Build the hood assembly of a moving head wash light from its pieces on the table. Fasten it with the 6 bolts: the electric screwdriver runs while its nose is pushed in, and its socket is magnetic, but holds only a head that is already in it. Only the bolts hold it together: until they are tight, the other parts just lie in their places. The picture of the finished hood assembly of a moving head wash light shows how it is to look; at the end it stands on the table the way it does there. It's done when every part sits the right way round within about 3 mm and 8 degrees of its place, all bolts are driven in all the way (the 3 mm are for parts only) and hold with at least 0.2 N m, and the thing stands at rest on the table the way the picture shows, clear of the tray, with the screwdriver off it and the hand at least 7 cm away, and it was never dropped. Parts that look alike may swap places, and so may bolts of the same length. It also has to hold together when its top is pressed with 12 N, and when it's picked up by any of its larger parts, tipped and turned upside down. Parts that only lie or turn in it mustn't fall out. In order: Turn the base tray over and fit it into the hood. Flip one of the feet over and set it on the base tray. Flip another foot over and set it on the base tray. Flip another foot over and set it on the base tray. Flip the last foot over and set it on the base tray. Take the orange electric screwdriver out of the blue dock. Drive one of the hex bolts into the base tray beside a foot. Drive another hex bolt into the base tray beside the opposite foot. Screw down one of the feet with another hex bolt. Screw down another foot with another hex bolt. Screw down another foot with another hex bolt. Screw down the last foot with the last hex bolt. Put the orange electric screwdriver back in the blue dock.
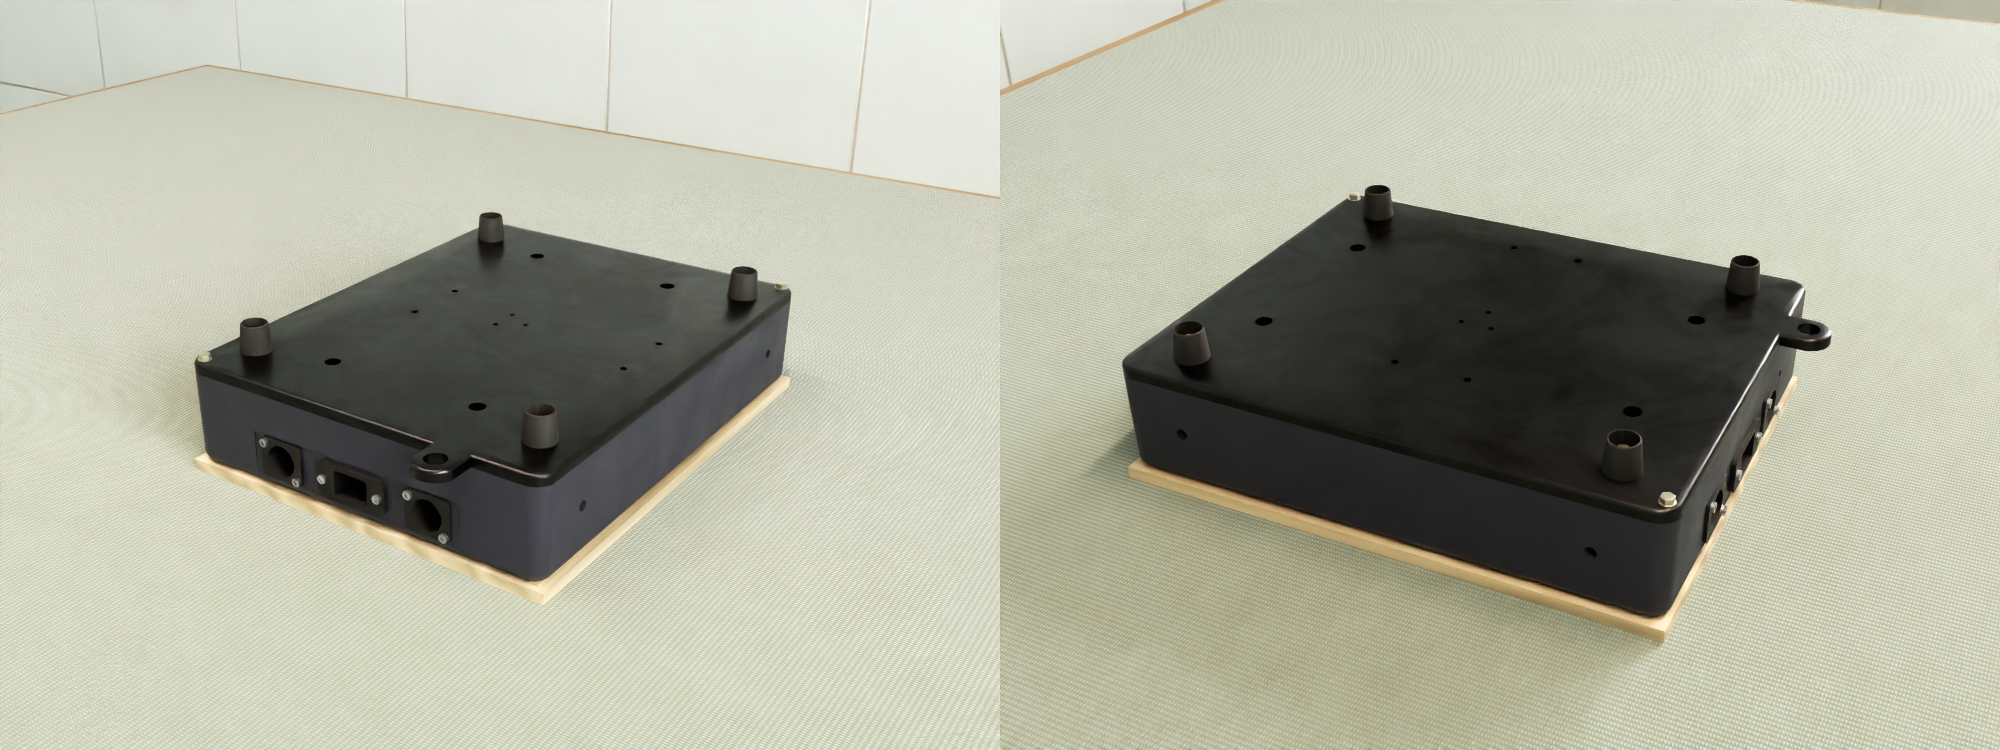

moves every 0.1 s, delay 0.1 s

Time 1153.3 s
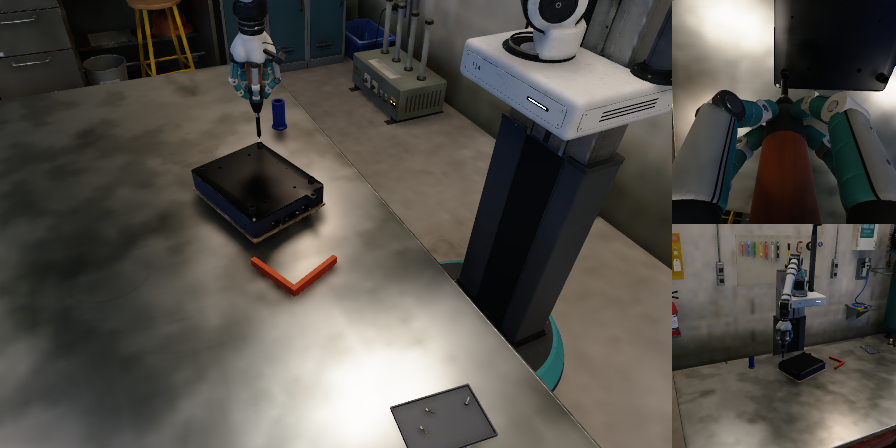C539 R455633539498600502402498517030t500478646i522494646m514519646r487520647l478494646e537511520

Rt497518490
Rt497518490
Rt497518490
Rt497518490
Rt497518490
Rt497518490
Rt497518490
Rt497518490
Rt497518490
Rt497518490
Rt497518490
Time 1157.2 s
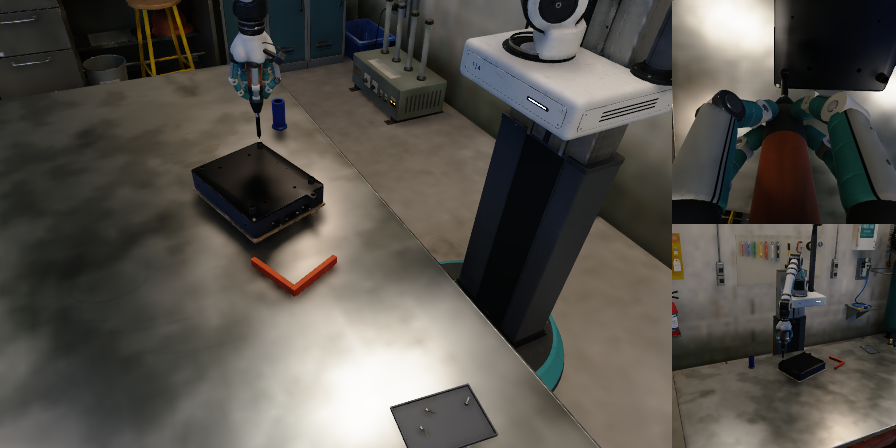C539 R455633539498600502402498517030t500478646i522494646m514519646r486519647l478494647e537511520

Rt497518490
Rt497518490
Rt497518490
Rt497518490
Rt497518490
Rt497518490
Rt497518490
Rt497518490
Rt497518490
Rt497518490
Rt497518490
Rt497518490
Rt497518490
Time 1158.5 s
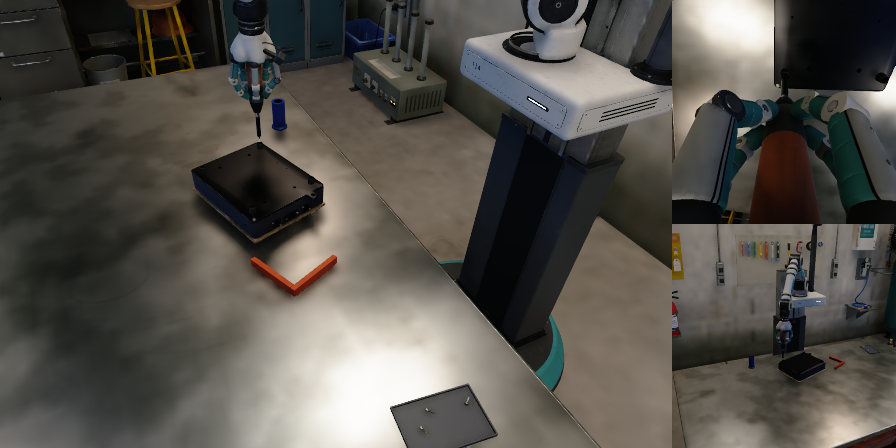C539 R455633539498600502402498517030t500478646i522494646m513519646r486519647l478494647e537511520

Rt497518490
Rt497518490
Rt497518490
Rt497518490
Rt497518490
Rt497518490
Rt497518490
Rt497518490
Rt497518490
Rt497518490
Rt497518490
Rt497518490
Rt497518490
Rt497518490
Rt497518490
Rt497518490
Rt497518490
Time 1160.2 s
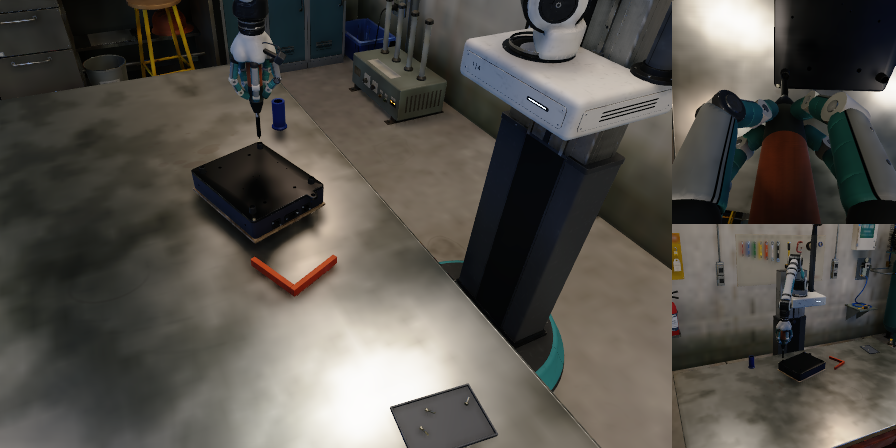C539 R455633539498600502402498517030t500478646i522494646m513519646r486519647l478494647e537511520

Rt497518490l531512478
Rt497518490
Rt497518490l531512479
R501498499t497518490
R501499498t497518490
R502500496500500499500t497518490
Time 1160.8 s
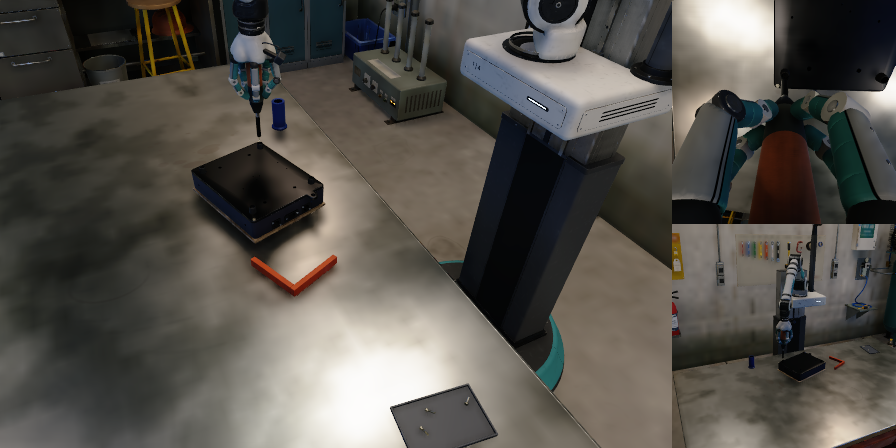C539 R455634539498600502402498517030t500478646i522494646m514519646r486519647l478494647e537511520

R502501497t497518490r525474476
R501502499t497518490
R501502500t497518490l531512478
R501502500t497518490
